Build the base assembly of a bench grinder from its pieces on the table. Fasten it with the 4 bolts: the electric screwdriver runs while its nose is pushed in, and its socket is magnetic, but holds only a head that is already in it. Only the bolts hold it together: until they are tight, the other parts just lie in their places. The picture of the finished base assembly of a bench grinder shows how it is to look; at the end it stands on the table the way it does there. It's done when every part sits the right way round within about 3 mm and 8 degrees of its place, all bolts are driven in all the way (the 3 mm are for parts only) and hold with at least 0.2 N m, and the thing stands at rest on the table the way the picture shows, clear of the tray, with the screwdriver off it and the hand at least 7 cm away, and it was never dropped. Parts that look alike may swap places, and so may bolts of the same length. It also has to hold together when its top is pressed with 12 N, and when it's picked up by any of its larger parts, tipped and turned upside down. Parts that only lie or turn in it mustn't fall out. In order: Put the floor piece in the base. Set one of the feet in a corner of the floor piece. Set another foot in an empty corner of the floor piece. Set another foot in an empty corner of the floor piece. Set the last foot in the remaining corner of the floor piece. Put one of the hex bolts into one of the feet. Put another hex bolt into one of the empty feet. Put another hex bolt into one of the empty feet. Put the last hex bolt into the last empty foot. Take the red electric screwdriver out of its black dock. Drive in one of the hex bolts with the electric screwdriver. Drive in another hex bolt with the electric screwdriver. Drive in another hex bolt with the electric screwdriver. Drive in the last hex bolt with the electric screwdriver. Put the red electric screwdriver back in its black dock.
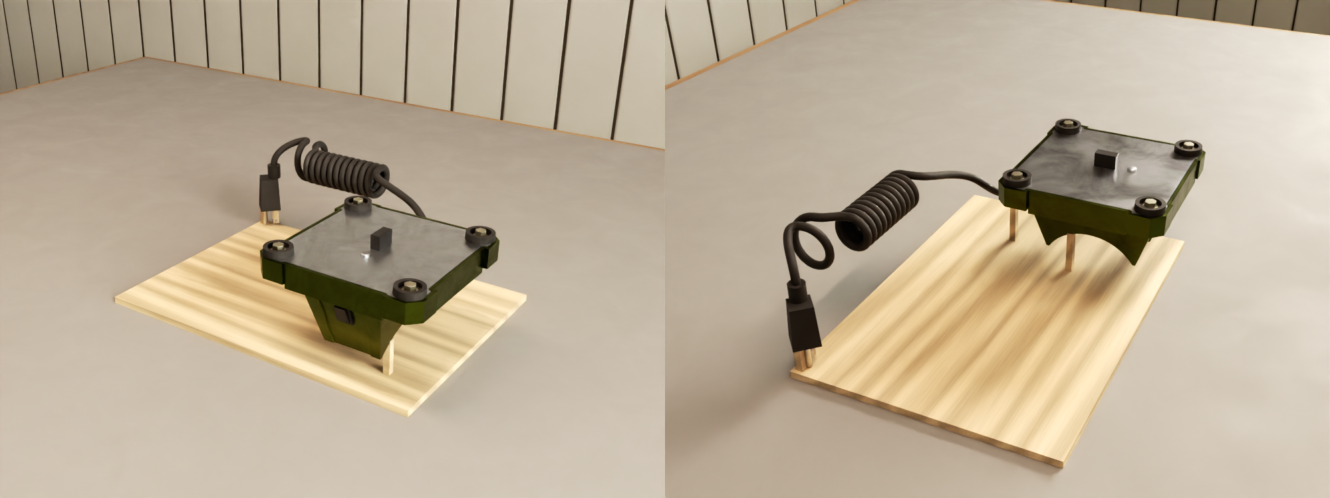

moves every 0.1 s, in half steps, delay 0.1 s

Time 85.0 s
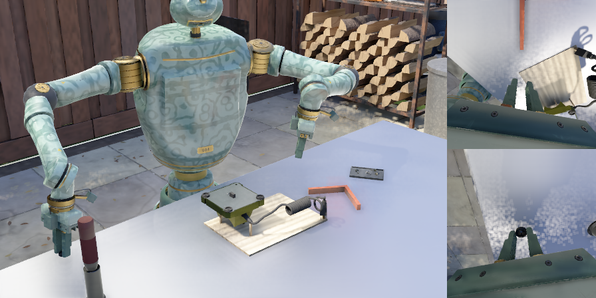C524 R395706561490599488581501442022e368621624 L556679644484599501491500400018e603635708

R574470565501512498500
R576468569503514499500
R577470568502514501500e505484496
R578472566503514499500
R583474567501516498500
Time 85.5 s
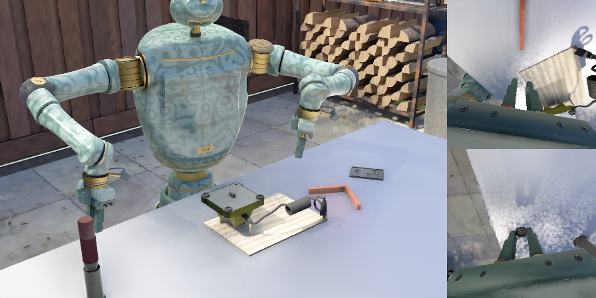C524 R415698578489599489573501432022e368618625 L556679644484599501491500400018e603635708

R586474566501516498500
R585472563501514498500
R585472563503514499500e544480467
R590474560502514501500
R595476556502516501500
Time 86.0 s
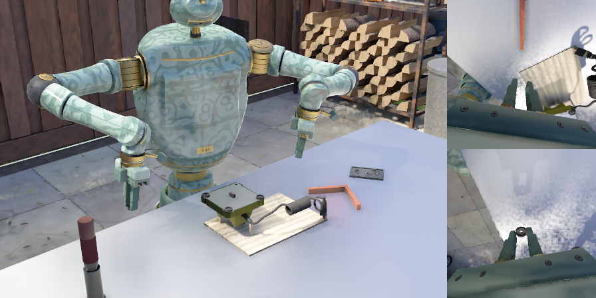C524 R438691594487599491563501423022e378614617 L555679644484599501491500400018e603636708

R596480551501516498500
R594486550501514498500
R595490546501514498500
R599492544501514498500
R601492540500514500500
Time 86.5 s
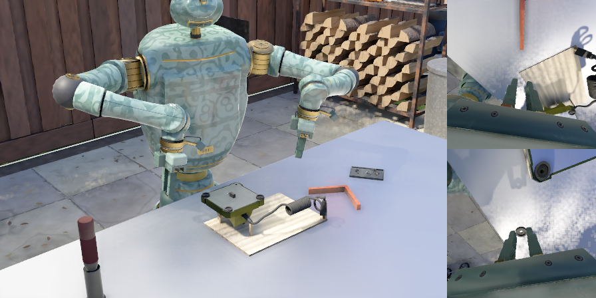C524 R467687608486599494551502414022e401612607 L556679644484599501491500400018e603636708

R602494539500514500500
R600494537499514497500
R599494536499514497500
R597494532500514500500
R591494531500512500500
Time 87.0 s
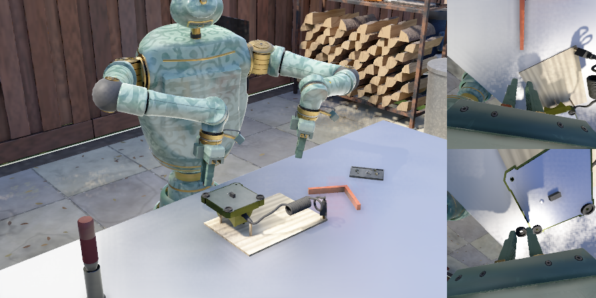C524 R491685616484599495540502408022e429614605 L556679644484599501491500400018e603636708

R577494526499510497500
R562496523499508497500
R545500519498506499500
R534504514500504500500
R519510508
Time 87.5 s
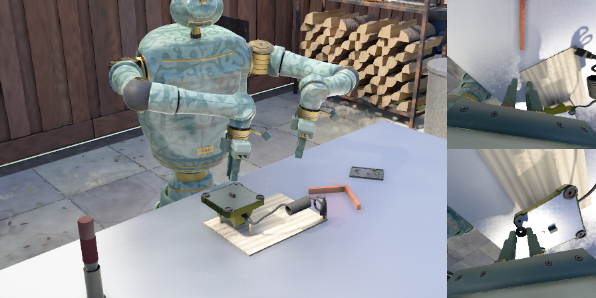C524 R507685621484599496533502406022e444615608 L556679644484599501491500400018e603636708

R508512503
R502506501
R499500502498502499500
hold
R500498500500500500500
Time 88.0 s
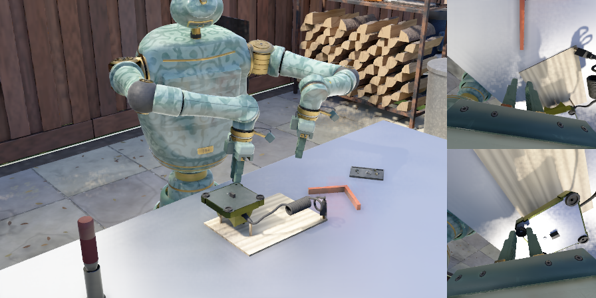C524 R508687622485599496532501405022e445616608 L556679644484599501491500400018e603636708

hold
hold
R499500502
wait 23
R499500502
R497508501
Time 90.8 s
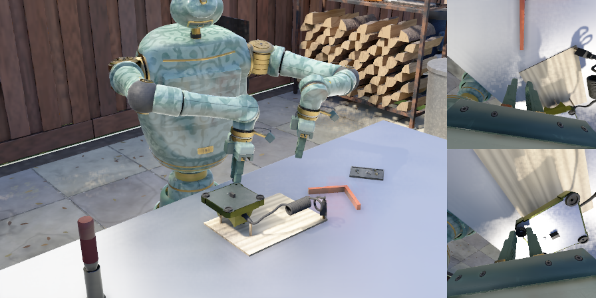C524 R508687622485599496533501405022e445616608 L556679644484599501491500400018e603636708

R497514501
R499514502
R499510502
R500504500
R500500500
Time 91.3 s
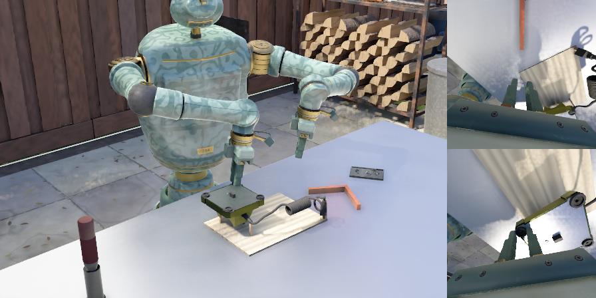C524 R508690622485599496533501405022e445618608 L556679644484599501491500400018e603636708

hold
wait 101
R499500502500500500515
R499500502500500500509
hold
hold
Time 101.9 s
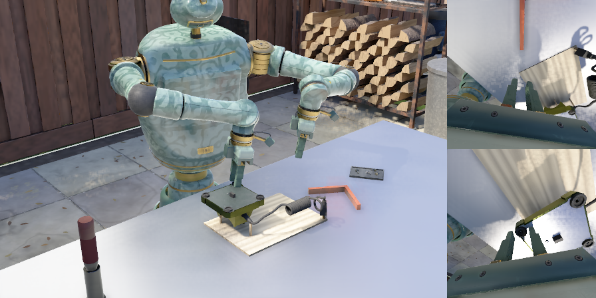C524 R508690622485599496533501405031e445618608 L556679644484599501491500400018e603636708

R500498500
R500490500 L508502506500496500500
R499480502 L518506512501492498500
R499466502 L534512521502488497500
R499454502 L551516528503482495500
R501446503499500502500 L569522538503474495500
